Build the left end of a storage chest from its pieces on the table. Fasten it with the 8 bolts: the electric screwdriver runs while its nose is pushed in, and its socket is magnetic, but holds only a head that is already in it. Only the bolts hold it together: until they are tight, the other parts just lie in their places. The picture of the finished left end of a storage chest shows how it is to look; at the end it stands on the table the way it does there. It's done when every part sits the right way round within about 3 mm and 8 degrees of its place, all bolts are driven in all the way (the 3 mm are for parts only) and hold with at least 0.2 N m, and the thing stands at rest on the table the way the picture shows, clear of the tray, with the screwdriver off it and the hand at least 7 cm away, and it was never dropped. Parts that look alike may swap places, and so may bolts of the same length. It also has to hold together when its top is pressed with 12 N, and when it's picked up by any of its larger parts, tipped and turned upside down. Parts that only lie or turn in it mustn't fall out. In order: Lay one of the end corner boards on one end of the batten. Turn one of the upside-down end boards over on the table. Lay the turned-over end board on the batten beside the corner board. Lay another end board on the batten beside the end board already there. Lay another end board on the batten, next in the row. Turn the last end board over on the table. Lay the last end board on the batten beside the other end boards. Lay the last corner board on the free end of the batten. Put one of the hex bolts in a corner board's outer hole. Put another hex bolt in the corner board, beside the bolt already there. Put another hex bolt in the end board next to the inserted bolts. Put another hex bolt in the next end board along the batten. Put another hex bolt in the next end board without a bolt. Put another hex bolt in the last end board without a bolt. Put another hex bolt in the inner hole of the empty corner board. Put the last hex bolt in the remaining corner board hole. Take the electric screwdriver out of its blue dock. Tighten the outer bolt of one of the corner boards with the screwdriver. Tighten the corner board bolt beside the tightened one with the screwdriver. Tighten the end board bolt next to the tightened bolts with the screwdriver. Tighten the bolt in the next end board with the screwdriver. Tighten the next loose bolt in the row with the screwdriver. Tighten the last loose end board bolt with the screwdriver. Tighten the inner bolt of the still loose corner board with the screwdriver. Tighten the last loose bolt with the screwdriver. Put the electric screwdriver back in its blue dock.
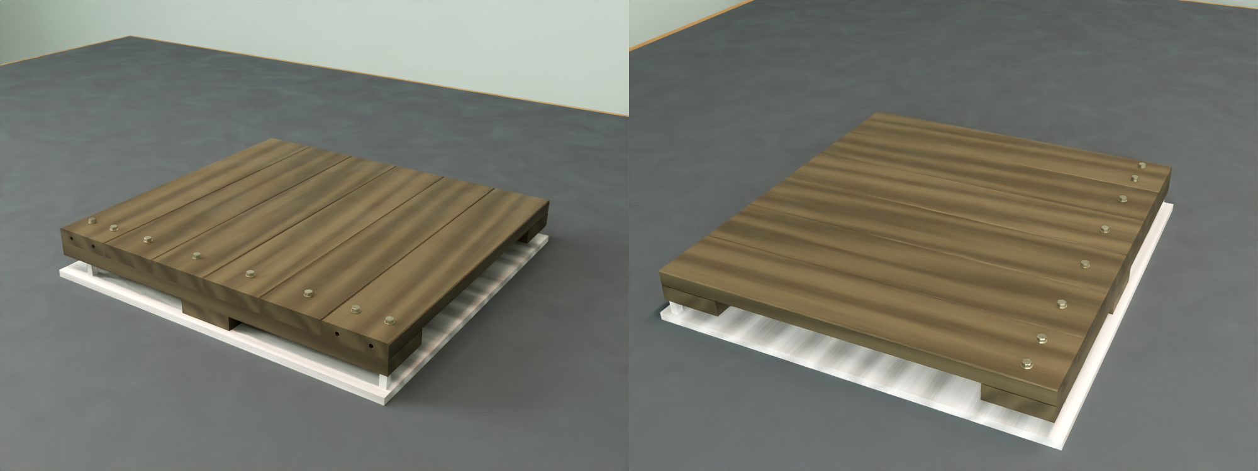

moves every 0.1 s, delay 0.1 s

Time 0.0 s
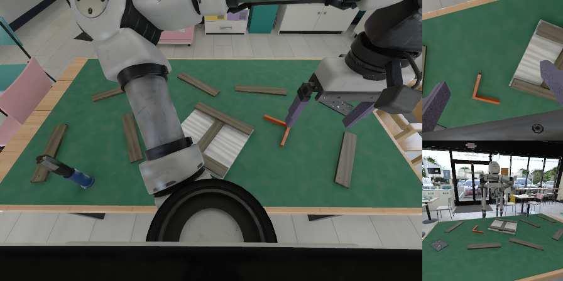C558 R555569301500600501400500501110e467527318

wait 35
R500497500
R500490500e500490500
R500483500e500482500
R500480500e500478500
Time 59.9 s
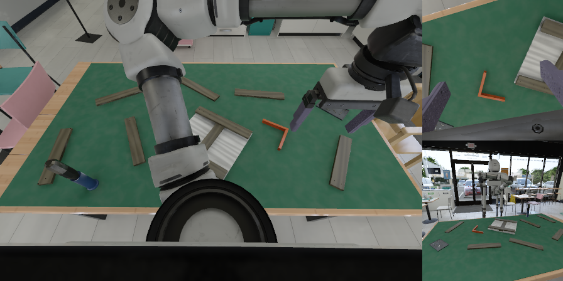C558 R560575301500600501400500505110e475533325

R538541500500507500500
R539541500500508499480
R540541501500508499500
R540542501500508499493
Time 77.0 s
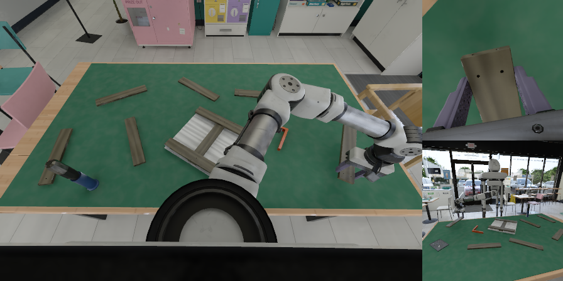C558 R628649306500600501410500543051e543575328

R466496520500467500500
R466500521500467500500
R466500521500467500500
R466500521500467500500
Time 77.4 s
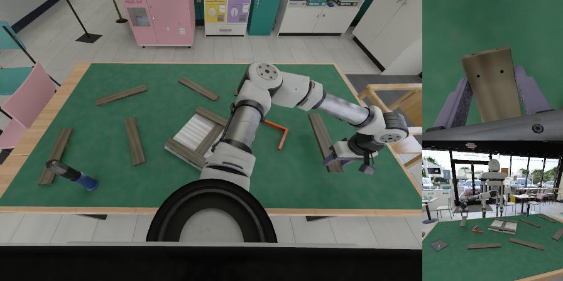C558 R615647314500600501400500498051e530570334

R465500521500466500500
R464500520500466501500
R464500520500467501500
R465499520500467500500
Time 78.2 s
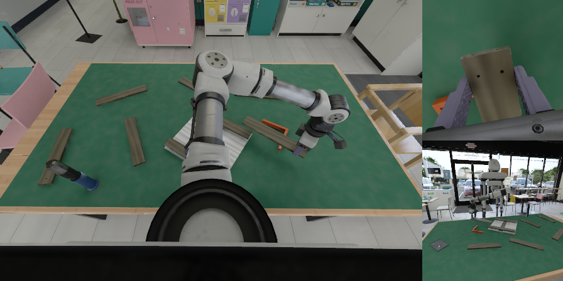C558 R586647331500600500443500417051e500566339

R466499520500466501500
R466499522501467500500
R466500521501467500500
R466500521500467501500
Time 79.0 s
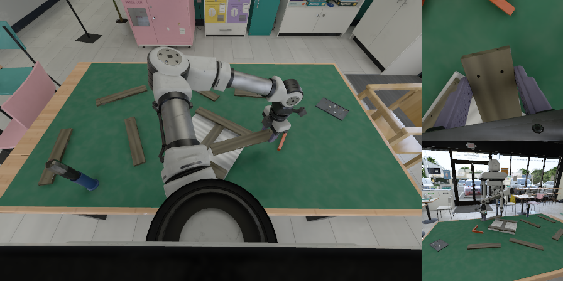C558 R559647348500600500535500406051e474562335

R465500520500467501500
R467500520500468501500
R471504517500472501500
R477510513500478500500
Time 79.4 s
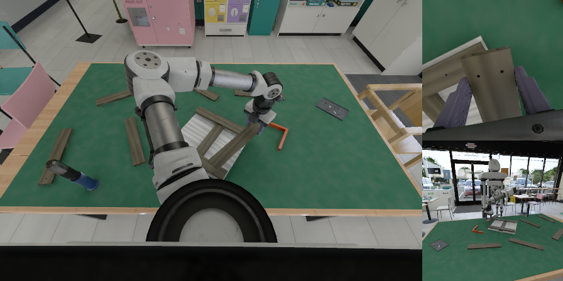C558 R545647356500600500573500432051e463561331

R486518508500487500500
R494523504500494500500
R498523501
R500518500
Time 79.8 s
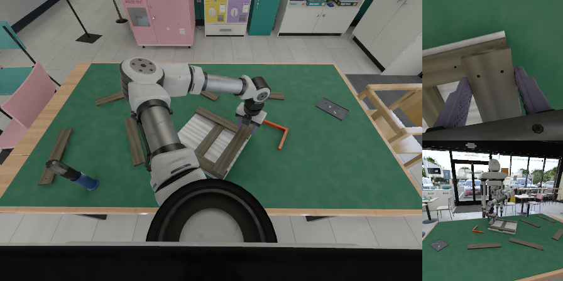C558 R540655359500600500584500445051e459564329

R500510500
hold
hold
hold
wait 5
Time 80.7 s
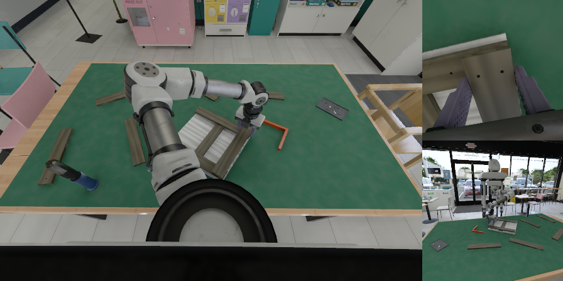C558 R540658359500600500583500445051e460567330

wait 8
R500501500
R500504500
R500506500500500500500
R500506500501501500500
R499505500
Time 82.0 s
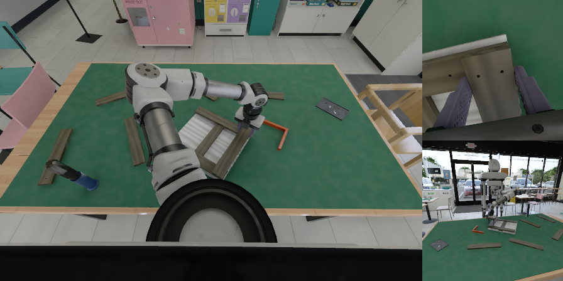C558 R540660360500600500583500445051e460568330

R499503500501500500500
R500503501501500499500
hold
R501502500
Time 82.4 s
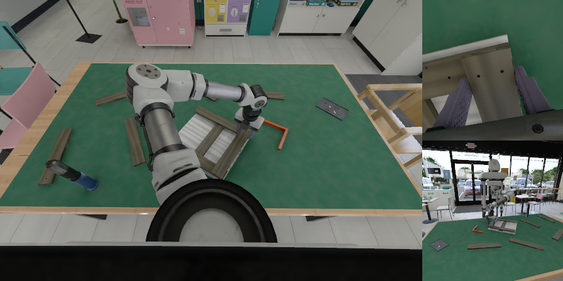C558 R539662360500600501583500444051e460569330

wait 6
R500502500501499499500
hold
hold
R501502500501498500500
hold
R500502500
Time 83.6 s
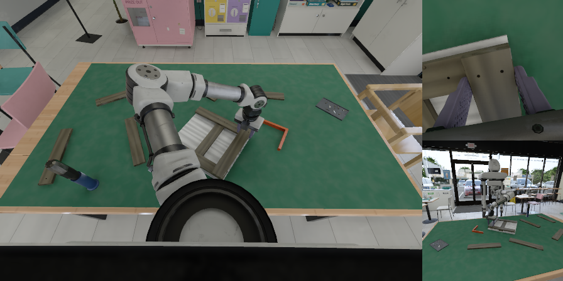C558 R540662360501600501584500445051e460569330

hold
R500501500500499500500
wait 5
R500501500500500500500
R500502500500500500514
R500502500500500500509
hold
hold
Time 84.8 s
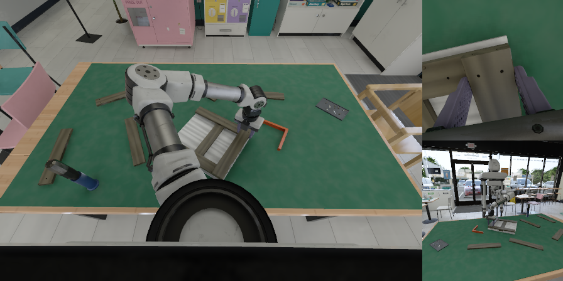C558 R540662360501600501584500445051e460569330

hold
hold
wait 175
R499500501
R499496501
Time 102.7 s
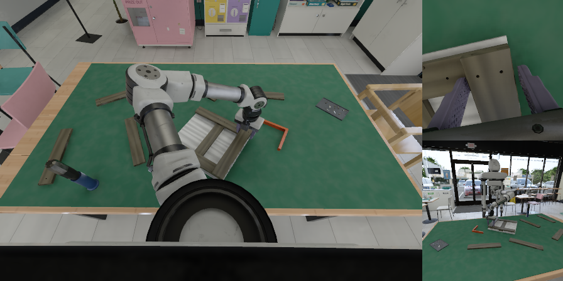C558 R540662359501600502584500445060e460569330

R500490500
R501481500
R500475500
R499472500
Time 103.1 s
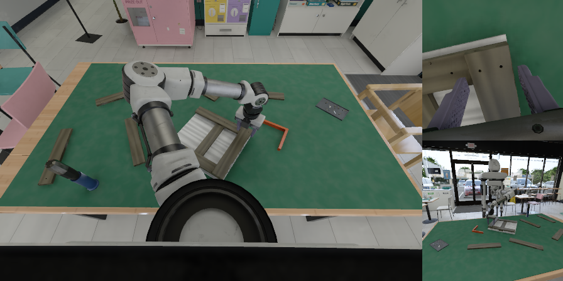C558 R540657360501600502584500445060e459567330

R500475500
R501482500
R500490500
R500496500
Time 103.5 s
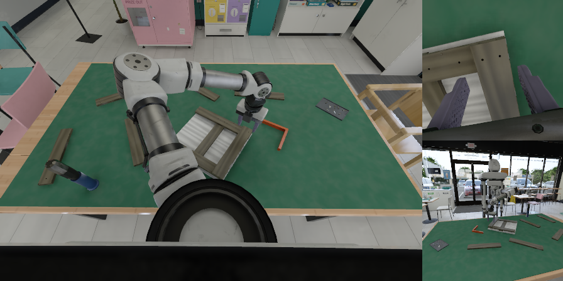C558 R540648360501600502584500445060e458561328

R500499500
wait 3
B506503500
B518508500
B533515500
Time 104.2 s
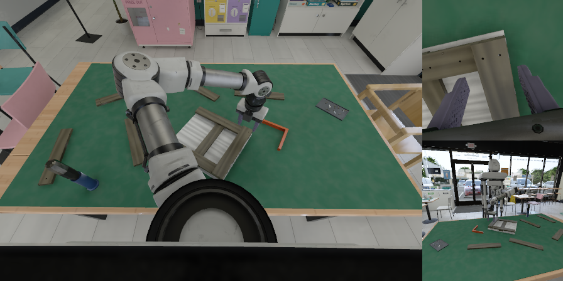C558 R540647360501600502584500445060e458561328

R499502502 B545521500
B552525500
B554526500
B550524500
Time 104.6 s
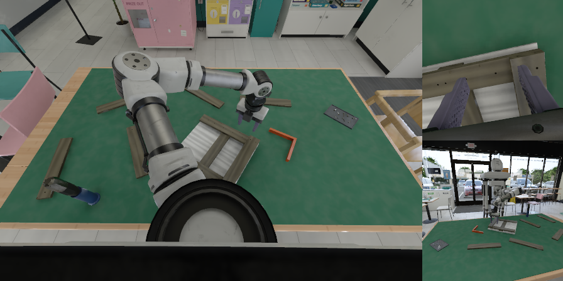C558 R540647359501600502584500445060e458560328

B542520500
B529514499
B513506499
hold
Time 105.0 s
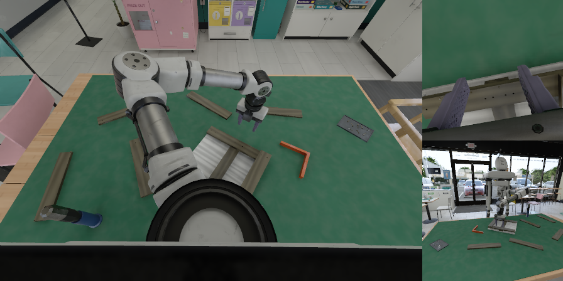C558 R540647359501600501584500445060e458560327

hold
hold
hold
hold
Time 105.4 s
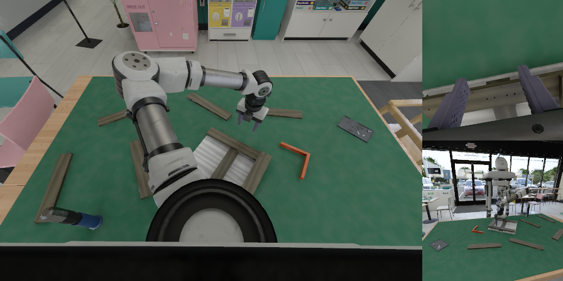C558 R540647360501600502584500445060e458561328

hold
hold
hold
hold
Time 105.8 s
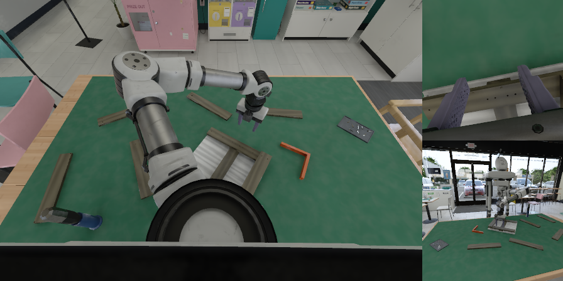C558 R540647360501600502584500445060e458561328

hold
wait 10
R499500502500503500500
R497500505500507500500
R495501510500514500500
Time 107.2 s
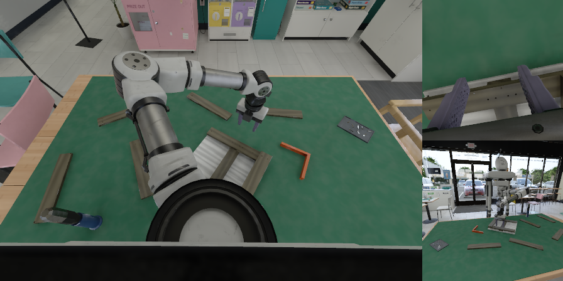C558 R540647360501600502583500444060e458561328

R492502514500520500504
R490503519499527500500
R488503522499531501507
R488502524500533501500
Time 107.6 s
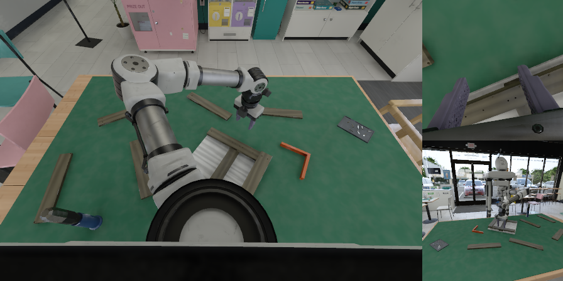C558 R537648365501600501565500424062e457562328

R488502524500534500500
R487502523500534500500
R487503523500534501505
R487503523500534501500
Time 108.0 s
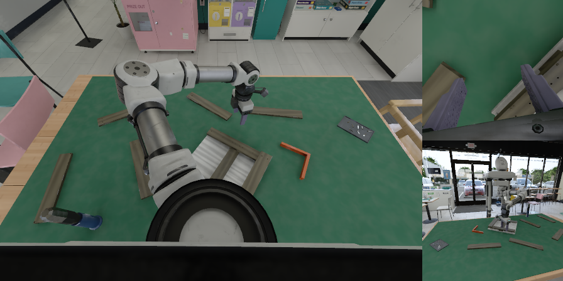C558 R532649374501600500524499403067e457566328

R488503524500534501500
R487502524500534500500
R487502524501533500500
R488504523501531500500
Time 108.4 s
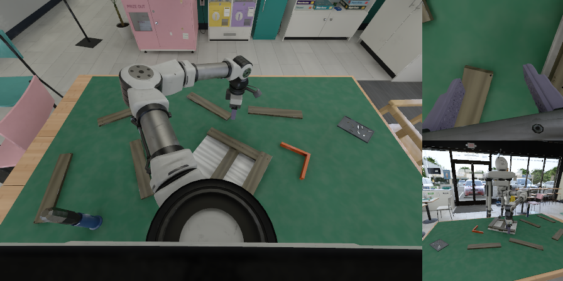C558 R527650384500600499476499403072e458569329

R490507520501529501500
R493515514500520501500
R496522507500511501500
R498523503
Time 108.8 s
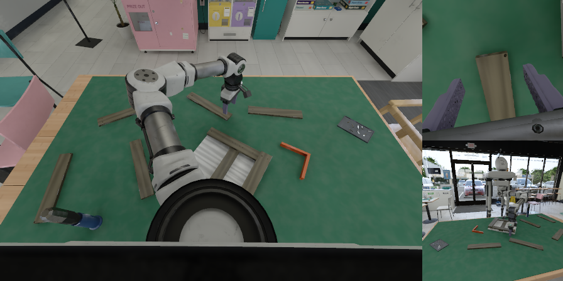C558 R522653392499600500442500419072e460572330

R500517501
R501509500
hold
R500501500
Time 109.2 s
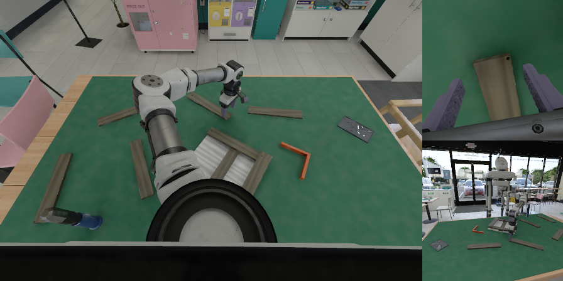C558 R522660392499600500439499421072e461576331

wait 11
R500501500500500500497
R500505499500500500508
R499510499
R499514499
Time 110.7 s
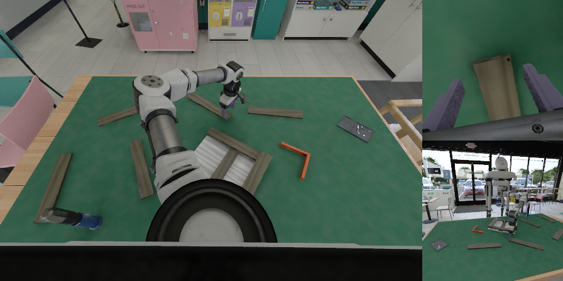C558 R522661392499600500439499421072e461577331

R500516500500500499497
R501515500
R500513500500500500500
hold
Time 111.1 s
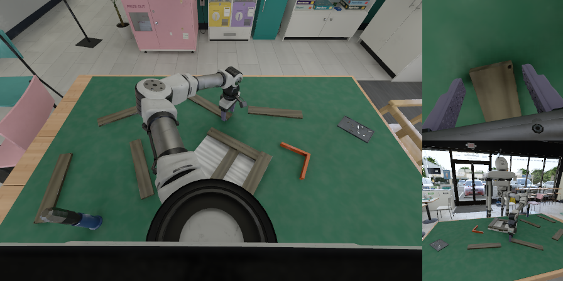C558 R522667392500600500439500421070e461580331

R499503500500500500497
hold
R500500500500500500497
hold
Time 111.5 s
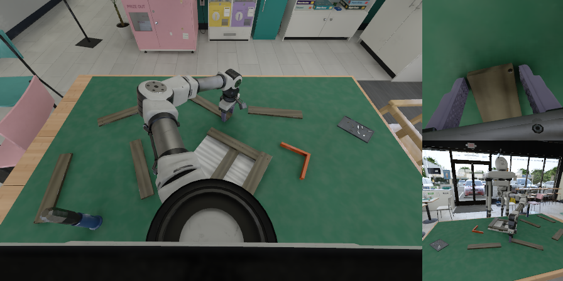C558 R522669392499600500439500421063e462581331

R500500500500500500497
R500500500
R500500500500500500497
hold
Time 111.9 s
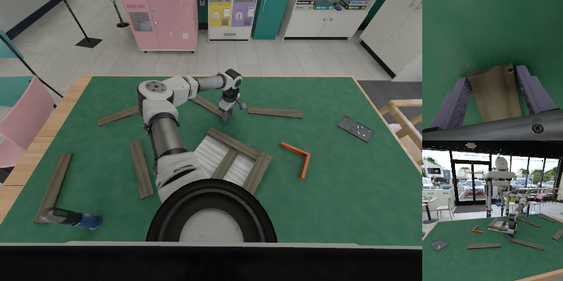C558 R522669392499600500439500421057e462581331

R500500500500500500497
hold
R500500500500500500497
hold
hold
R500500500500500500508
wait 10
R500499500
R500494500
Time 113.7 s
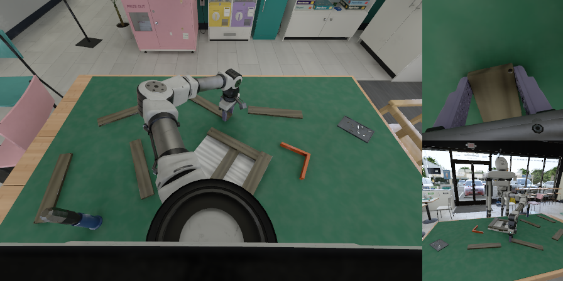C558 R522669392499600500439500421051e462581331

R500487500501500501500
R500474500502500502500
R500462500502500503500
R500451500502500503500
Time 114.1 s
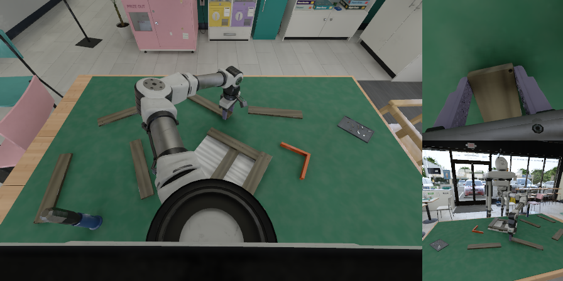C558 R522664392498600501439500421051e461578331

R500446500502500503500
R499444500503500504500
R499444500503500504500
R500443500503500504500
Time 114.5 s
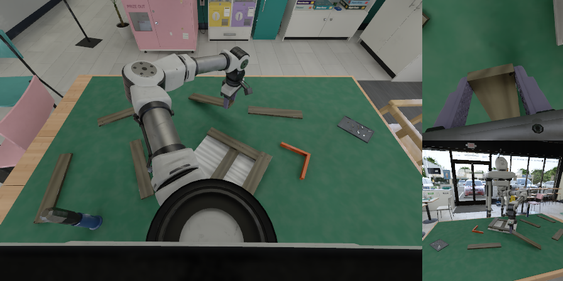C558 R522643392494600504439500421051e460565330

R501443500502500504500
R501443500502500504500
R500443500502500503500
R499444501503500503500
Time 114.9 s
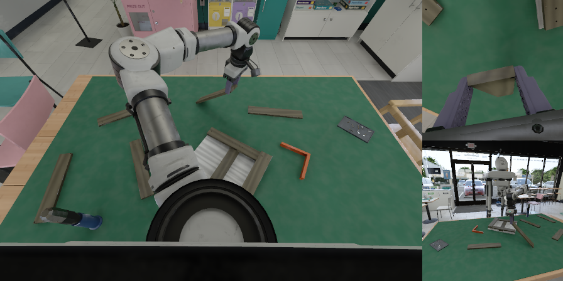C558 R522620392489599508439499421051e461552327

R499444501502500503500e505481495
R500444501e505489498
R500447501499497499500
R499459501495489492500
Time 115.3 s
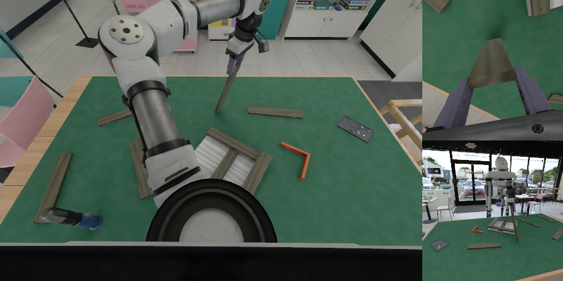C558 R522597392486598510439499421051e463544325

R498473502492481486500
R497487503491476481500
R497496504492475480500
R497500503493474479500
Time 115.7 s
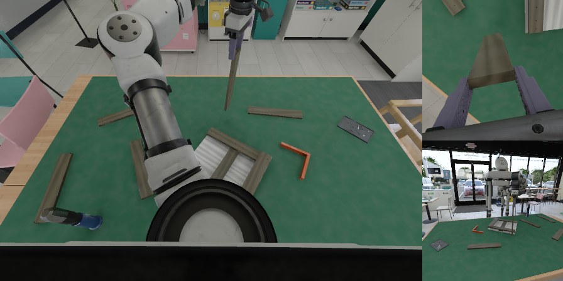C558 R521584393502600499459500409051e463543325

R497501503495474478500
R497500503497474477500
R497501503499475477500
R497507503501476479500
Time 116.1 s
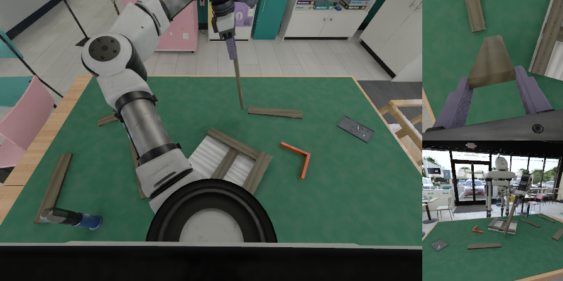C558 R520584394533594499494500400051e452551322

R497516502502478481500
R497529501502486487500
R494540499501494494500
R480539495
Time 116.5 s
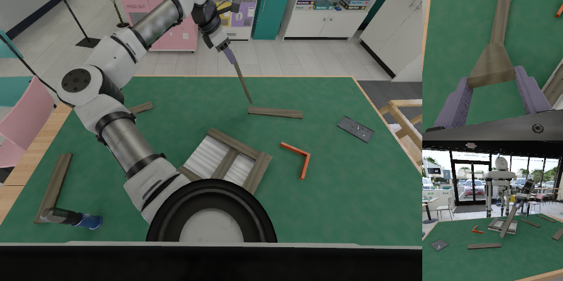C558 R519590396554583514524500403051e438561314

R462531490
R450522487
R448518485499500501500
R451520486498500505500
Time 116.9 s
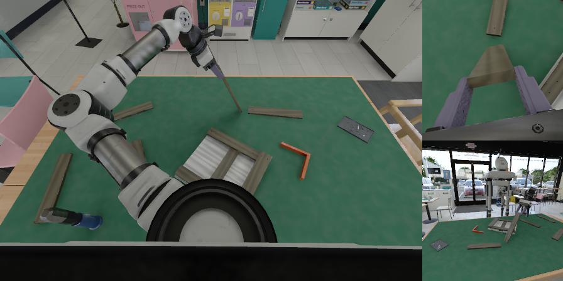C558 R506604392555582514525500403051e429570306

R453524487497500510500
R455528488497501513500
R458531489496501515500
R461535490496500516500
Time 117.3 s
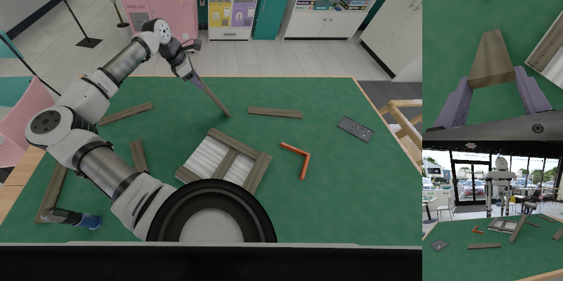C558 R486613387546588512525500403051e423571297

R464538491495500516500
R467541492496500516500
R470542493496500516500
R473544493496500516500
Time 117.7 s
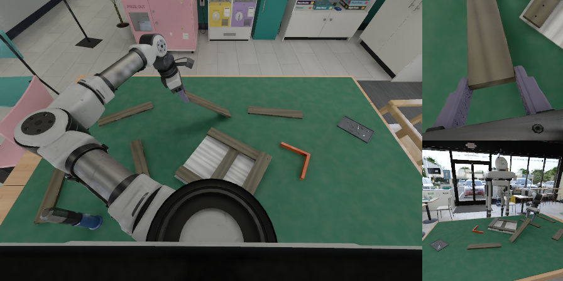C558 R471628383526596506525500403051e422570295

R476547494496500515500
R480549495497500512500
R484549496498500510500
R488543497498500507500
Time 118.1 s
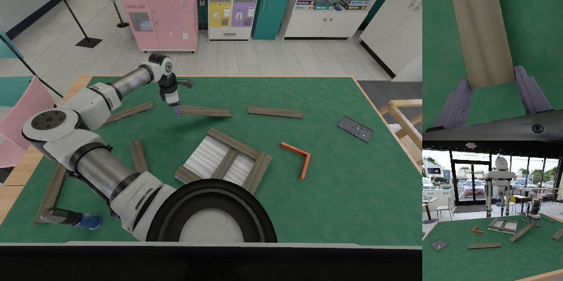C558 R461647381507600501525500403051e423572297

R492536499499500504500
R495530499500500502500
R497527499500500501500
R498521499
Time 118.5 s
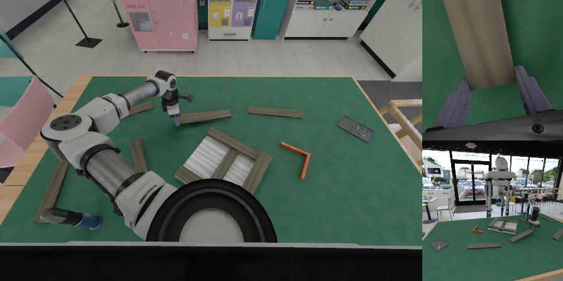C558 R457662380500600500525500403051e424578299

R499516500
R500508500500500501500
R500503500
hold
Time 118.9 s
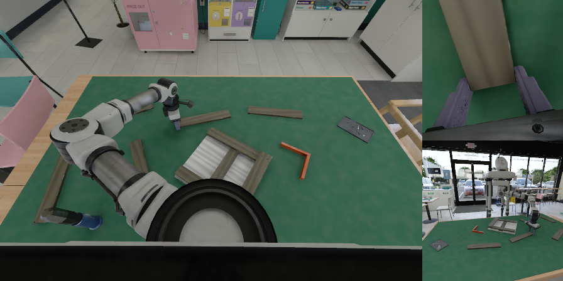C558 R457669379500600499525500403051e425582300

hold
hold
R500500500500500500515
hold
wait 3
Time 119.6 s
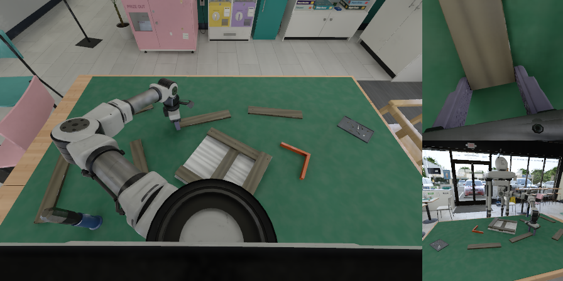C558 R457669380499600499525500403060e425582300

hold
R500498500
R500493500
R506489501
R519490505
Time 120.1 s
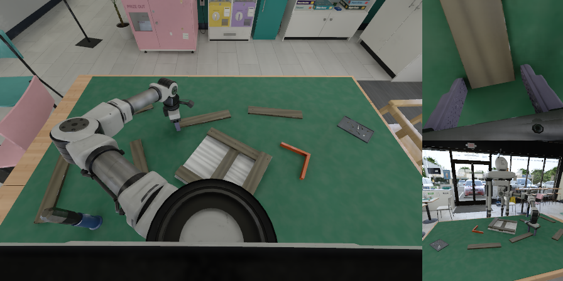C558 R457668380499600499525500403066e425581300

R534494509
R546497512
R551499513500500500504
R553500514
